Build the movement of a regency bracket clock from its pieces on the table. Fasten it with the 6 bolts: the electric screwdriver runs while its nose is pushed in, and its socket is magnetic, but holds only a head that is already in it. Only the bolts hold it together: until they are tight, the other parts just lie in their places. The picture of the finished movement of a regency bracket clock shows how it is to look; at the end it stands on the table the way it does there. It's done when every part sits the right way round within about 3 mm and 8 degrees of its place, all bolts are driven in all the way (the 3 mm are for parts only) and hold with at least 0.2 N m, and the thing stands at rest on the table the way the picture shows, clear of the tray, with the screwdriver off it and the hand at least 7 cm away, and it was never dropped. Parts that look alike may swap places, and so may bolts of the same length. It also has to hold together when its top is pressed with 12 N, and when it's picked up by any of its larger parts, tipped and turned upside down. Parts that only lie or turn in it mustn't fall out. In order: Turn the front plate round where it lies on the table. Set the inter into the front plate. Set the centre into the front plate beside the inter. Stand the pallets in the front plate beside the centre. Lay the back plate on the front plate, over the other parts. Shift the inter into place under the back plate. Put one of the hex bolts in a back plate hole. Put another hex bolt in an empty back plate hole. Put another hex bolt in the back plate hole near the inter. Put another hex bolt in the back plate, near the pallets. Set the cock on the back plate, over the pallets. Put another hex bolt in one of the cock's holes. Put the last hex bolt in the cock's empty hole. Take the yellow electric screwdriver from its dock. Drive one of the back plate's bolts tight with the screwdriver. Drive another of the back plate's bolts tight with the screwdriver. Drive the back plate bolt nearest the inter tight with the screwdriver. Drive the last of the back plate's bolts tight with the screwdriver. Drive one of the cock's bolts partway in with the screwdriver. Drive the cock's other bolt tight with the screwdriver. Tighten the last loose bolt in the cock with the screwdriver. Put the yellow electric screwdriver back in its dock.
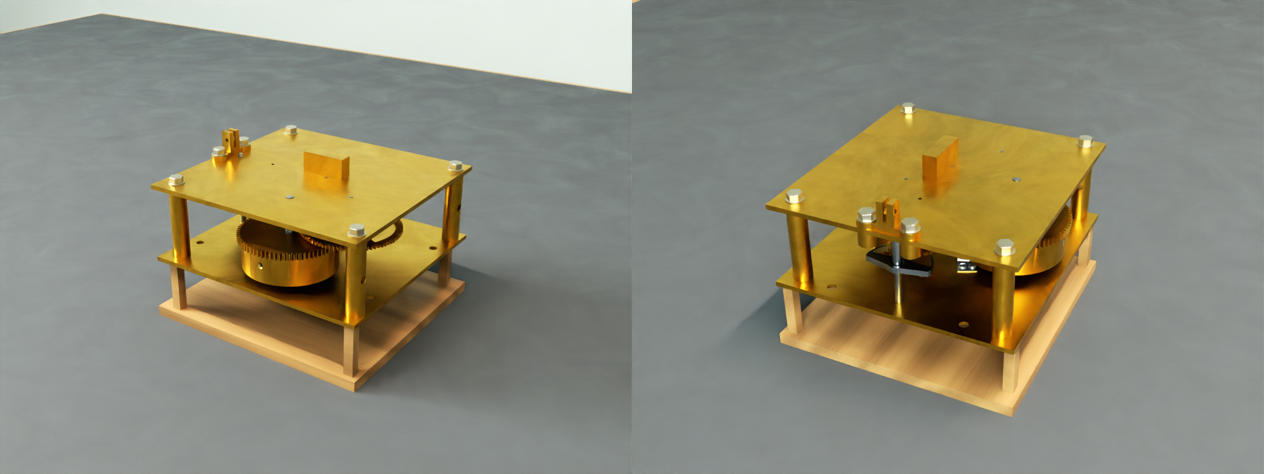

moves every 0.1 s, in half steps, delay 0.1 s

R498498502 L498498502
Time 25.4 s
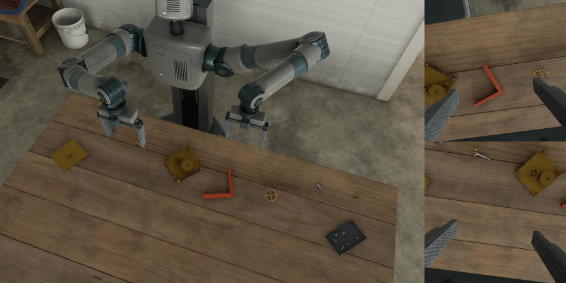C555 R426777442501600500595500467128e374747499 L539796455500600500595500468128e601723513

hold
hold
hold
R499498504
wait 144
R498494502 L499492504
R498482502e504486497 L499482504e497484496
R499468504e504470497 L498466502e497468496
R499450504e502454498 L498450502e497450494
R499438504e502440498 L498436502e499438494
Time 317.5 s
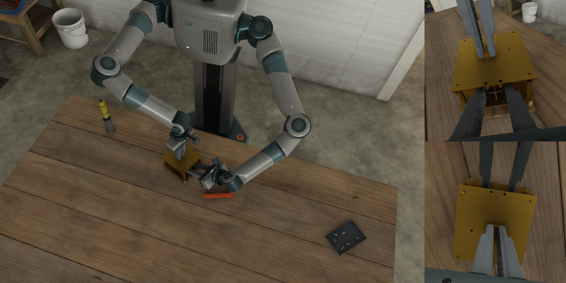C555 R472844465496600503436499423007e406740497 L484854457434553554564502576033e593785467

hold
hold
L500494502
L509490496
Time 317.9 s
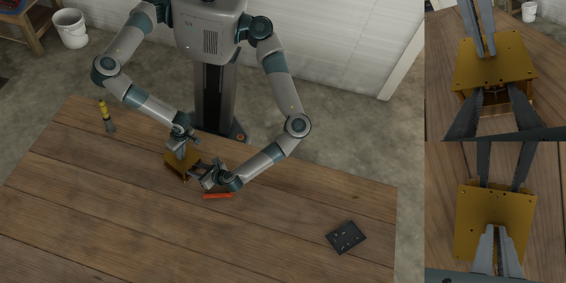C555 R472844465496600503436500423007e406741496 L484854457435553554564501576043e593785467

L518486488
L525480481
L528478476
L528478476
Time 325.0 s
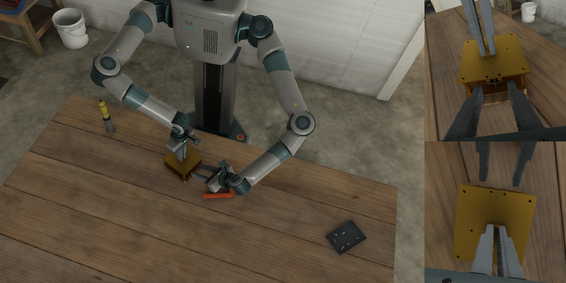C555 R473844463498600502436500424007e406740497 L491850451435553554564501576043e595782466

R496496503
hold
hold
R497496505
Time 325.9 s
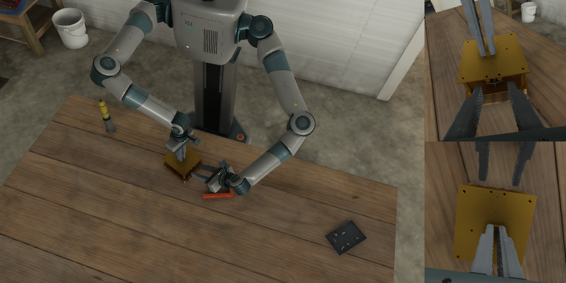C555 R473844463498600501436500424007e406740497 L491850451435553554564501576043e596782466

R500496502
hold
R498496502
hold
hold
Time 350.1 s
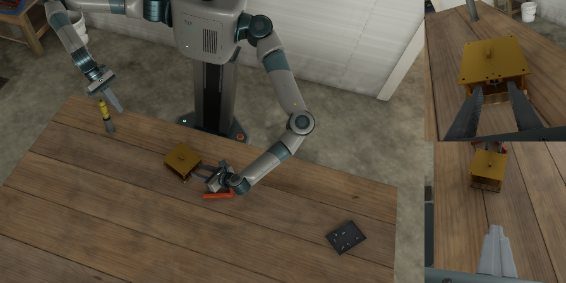C555 R405806501547581464440499420000e336735597 L491849451435553554564501576043e595782466

R379468546
R380478542
R385490539
R397498535
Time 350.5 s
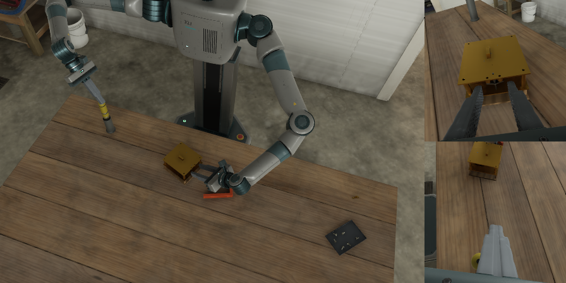C555 R385801508547581464440499420000e337739614 L491849451435553554564501576043e595782466

R416504531
R438504525
R465504517
hold
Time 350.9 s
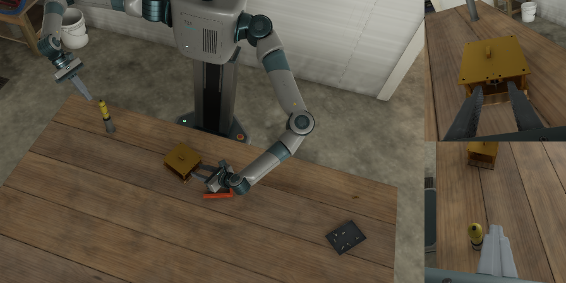C555 R372802512547581464440499420000e339741621 L491849451435553554564501576043e595782466

R496500503
hold
hold
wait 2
B501502500
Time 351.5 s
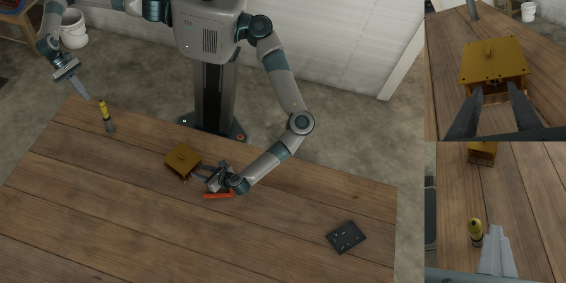C555 R370802513547581465440499420000e339742622 L491849451435553554564501576043e595782466

B504510500
B508523500
B513537500
B517548500
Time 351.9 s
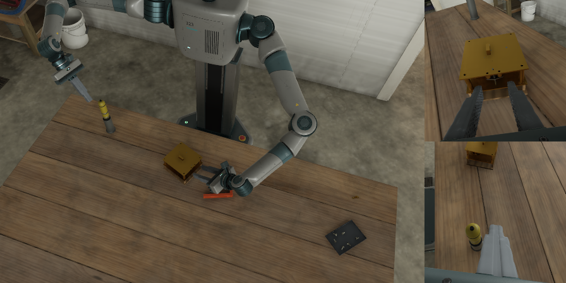C555 R374803510547581464440499420000e342742619 L495849448435554554565501576043e599782464

B520556500
B522560499
B522560499
B520556499
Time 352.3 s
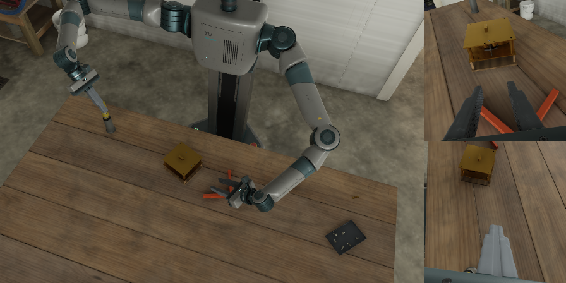C555 R395802493546581465440499420000e360742604 L515850432435553554564501576043e617782449

B517549500
B514539500
B509526500
B504512500
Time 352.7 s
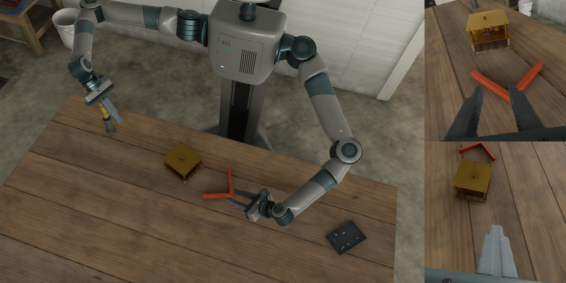C555 R411802481546581465440499420000e377742591 L531850419435553554565501576043e634782435

hold
hold
hold
hold
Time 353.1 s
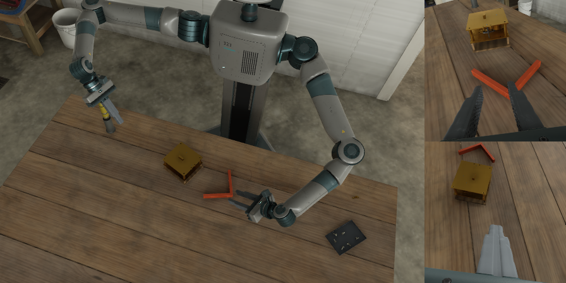C555 R411802481547581464440499420000e380742589 L531849419435554554565501576043e636782433

hold
hold
hold
hold
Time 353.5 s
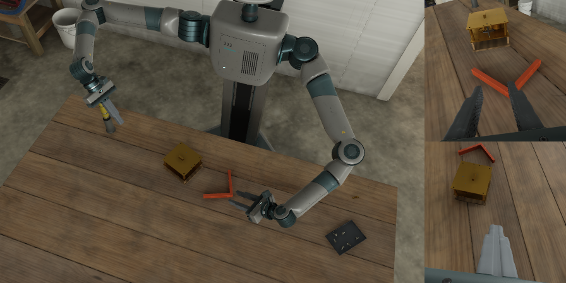C555 R411802480546581465440499420000e380742589 L532849418435553554565501576043e636782433

hold
hold
hold
hold
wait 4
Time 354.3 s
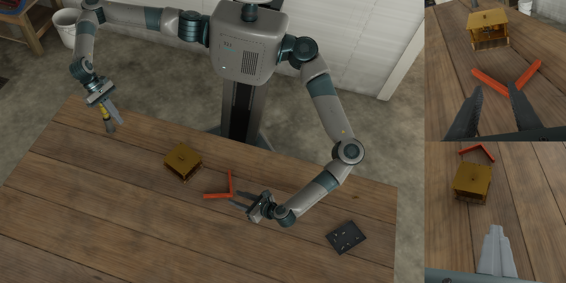C555 R411802480547581464440499420000e380742589 L532849419435553554565501576043e636782433

L504498501500500500540
L520496496497500496540
L542494488494500491540
L575492477489498484540
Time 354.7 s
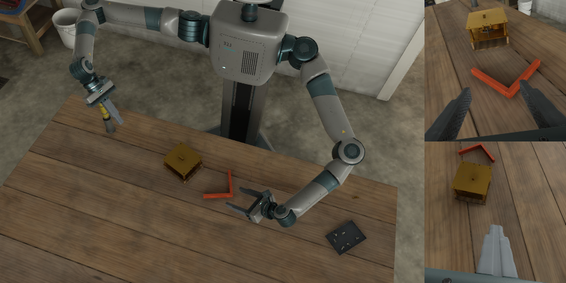C555 R411802480547581464440499420000e380742589 L533849418436554554565501576083e636782433

L604490467486498478537
L625486461483498475500
L635484459483498475500e566436514
L635478459483498475500
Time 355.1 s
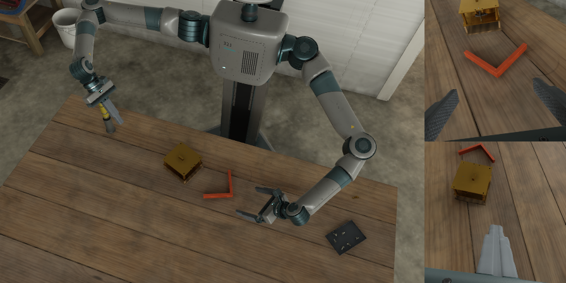C555 R411802480547581464440499420000e380742589 L549848413442565548564500577128e645775435

L635474461483498475500
L633468462483498475500
L635466463483498475500
L635466463483498477500
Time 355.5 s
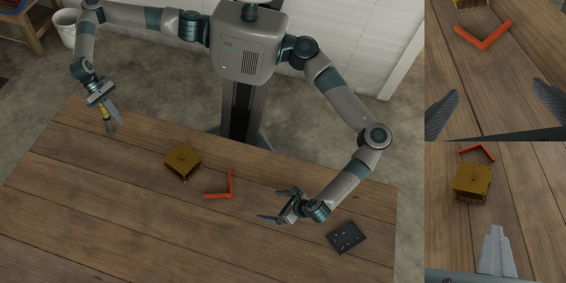C555 R411802480547581464440499420000e380742589 L570844407451577541563499578128e656765438

L635468463483498477500
L635470463483498477500e549454529
L635474461483498477500
L637476461483496475500
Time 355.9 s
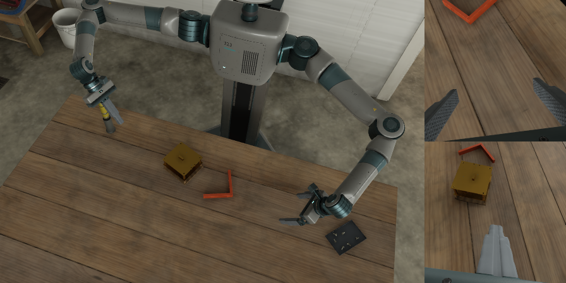C555 R411802480546581464440499420000e380742589 L591839400461586532561498579128e665758444

L637478461483496475500
L639478460483496475500
L637480461480496473500
L637486459478496472500e530476529
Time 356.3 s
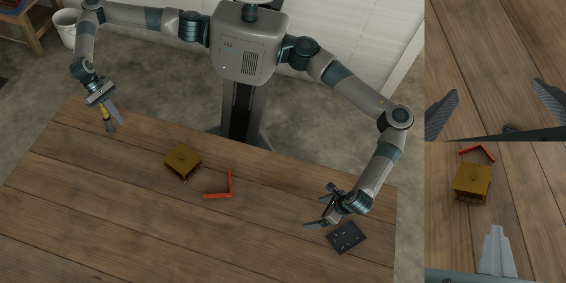C555 R411802480546581464440499420000e380742589 L613836394472593523559498581128e673752449

L639494460478496470500
L639506458475496468500
L633516460475496468500
L613522465478496472500
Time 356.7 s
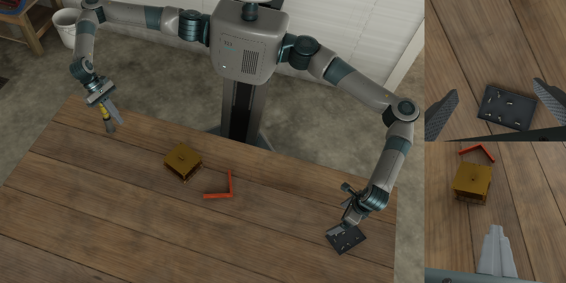C555 R411802480546581464440499420000e380741589 L635835387487599511557499582128e678749455

L589524474481498477500
L558526483487498484500
L531528492
L511522496
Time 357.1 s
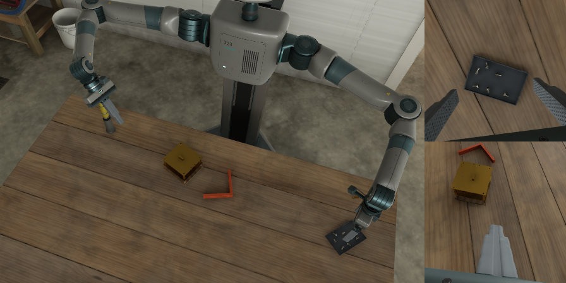C555 R411802480546581464440499420000e380741589 L649839383499600501556500583128e681749458

hold
hold
hold
hold
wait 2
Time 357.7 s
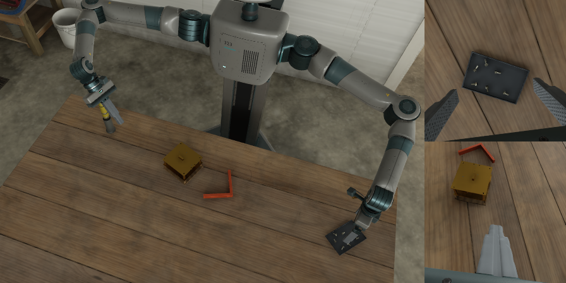C555 R411802480546581464440499420000e380741589 L650842382500600500555500583128e680750458

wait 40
L500498502500500500460
L502496502504510497460
L502492502507524493460
L502490502511544486460e473494469
L501490504518564480460
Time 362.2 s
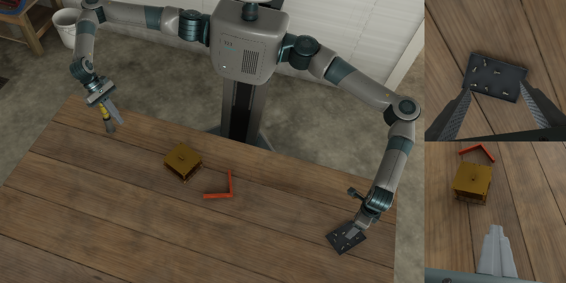C555 R411802480546581464440499420000e380741589 L650841382501600502559498581083e680750457

L498494502524578477463
L496500501530584478500
L493508497535586479500
L491514496539586480500e421512430
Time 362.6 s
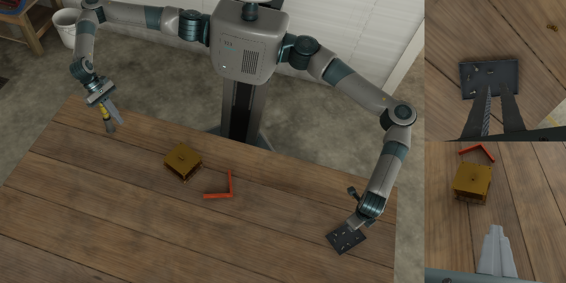C555 R411802480546581464440499420000e380741589 L650841382514598510584483552016e673750450

L487520494542586484500
L487522496546584485500
L485524499549582488500
L485530499553580490500
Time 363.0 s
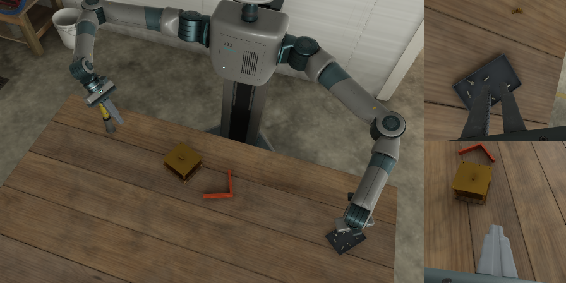C555 R411802480546581465440499420000e380742589 L648844381531593521595468503016e661752440

L485532499556578493500
L487534498558574495500
L487530498558570497500e387544453
L490528500559564499500
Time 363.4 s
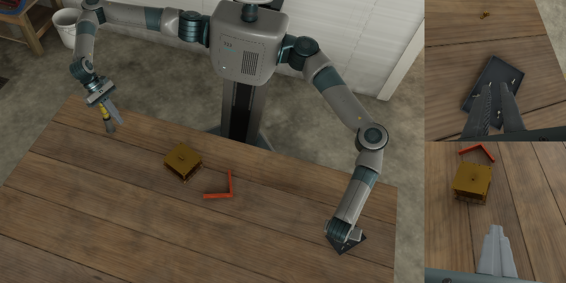C555 R411802480546581464440499420000e380742589 L645849380546583531584471454016e646758431

L492522502555556499500
L496516503547546501500
L503520506535534501500
L510526508525524501500
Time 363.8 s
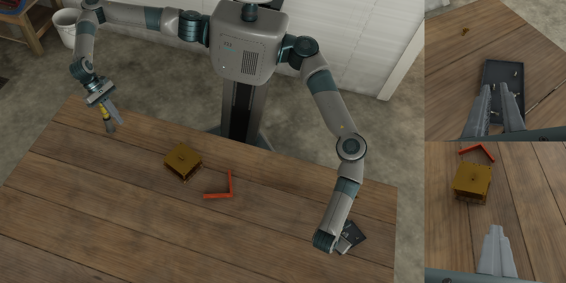C555 R411802480546581464440499420000e380741589 L644853380558572539563490423016e630765426

L517534513
L521536514
L518528511
L512518508
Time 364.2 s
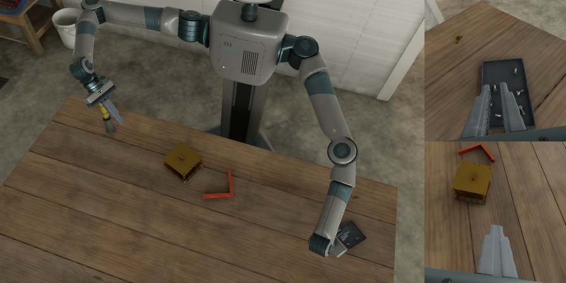C555 R411802480546581464440499420000e380741589 L645858381561568540555500417016e626770426

hold
hold
hold
hold
hold
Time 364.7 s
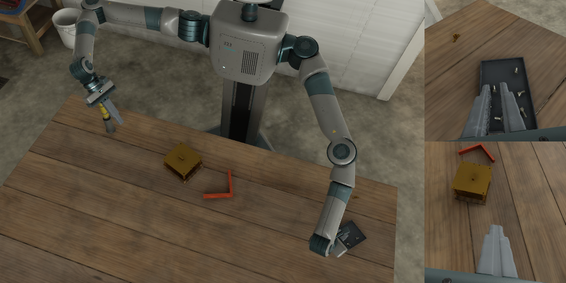C555 R411802480546581464440499420000e380741589 L647861382561568540555499416016e626771426

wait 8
L503500504
L505506507
L510510510
L515512513
L515512513500502500500
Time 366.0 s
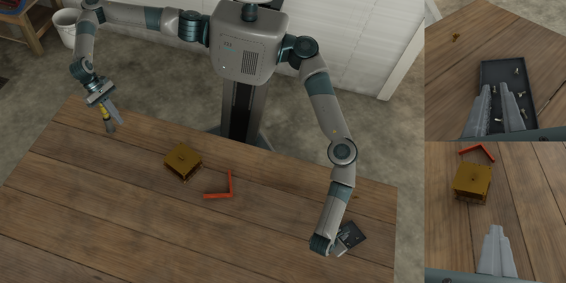C555 R411802480547581464440499420000e380741589 L647862383561568540555499416016e627772427

L515512513
L510510510
L507506507
hold
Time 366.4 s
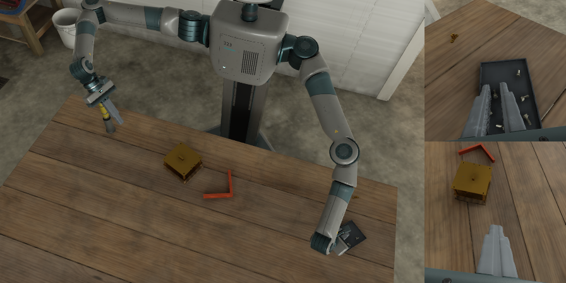C555 R411802480546581464440499420000e380741589 L649864384562568539554499416016e629772427

hold
L500498502500500500484
hold
hold
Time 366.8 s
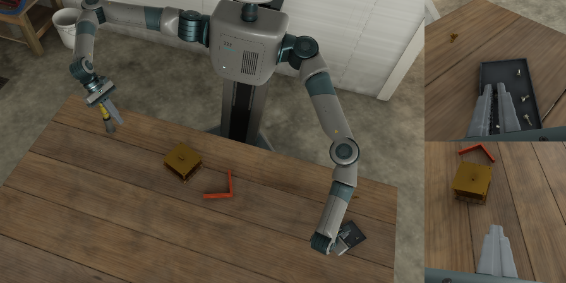C555 R411802480546581464440499420000e380741589 L650864384562568539554499416008e629772428

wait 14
L496488503504504507500
L487470505505510517500
L464450513510516529500e554440504
L433436523512522538500
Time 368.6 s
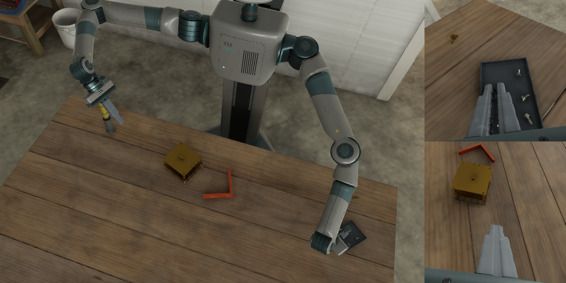C555 R411802480547581464440499420000e380741589 L649863384561569539553502415008e631771428

L407432535512524542500
L390434544512524542500
L381442548512524538500
L377450549511522535500e517466503
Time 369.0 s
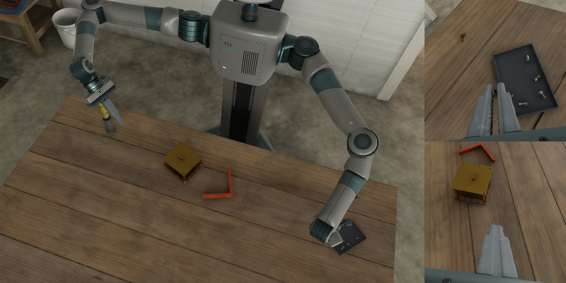C555 R411802480547581464440499420000e380742589 L636853388550579536539516409008e642760429

L373456547508520531500
L368458546508520529500
L366462547505520527500
L369466550505518527500
